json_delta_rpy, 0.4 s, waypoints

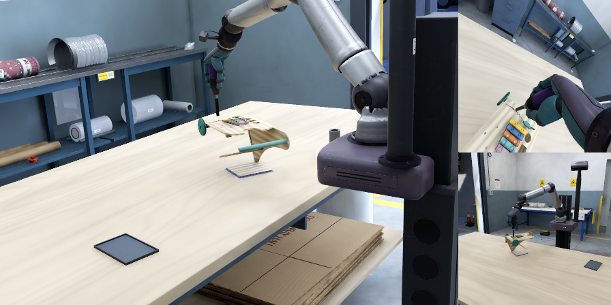R 710 -179 294, -1 1 -100, 95 -30 -1, 26, tips 15 26 124, 21 67 126, 4 66 126, -13 59 122, -28 61 109. Base. Camera -508 1315 622, 59 -75 -28, -80 -60 -6

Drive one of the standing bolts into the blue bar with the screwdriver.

{"arm": {"position": {"x": 0.0, "y": 0.0, "z": -12.0}, "rotation": {"roll": 0.0, "pitch": 0.0, "yaw": -0.1}, "grip": 0.12, "thumb": {"thumb_x": 3.3, "thumb_y": 34.9, "thumb_z": -14.2}, "index": {"index_x": -1.2, "index_y": -22.6, "index_z": -8.1}, "middle": {"middle_x": 0.9, "middle_y": -12.0, "middle_z": -5.0}, "ring": {"ring_x": 0.0, "ring_y": -0.1, "ring_z": 0.0}, "little": {"little_x": 0.1, "little_y": 0.0, "little_z": 0.0}}, "base": {"forward": 0.0, "left": -0.2, "turn_left": 0.0}}
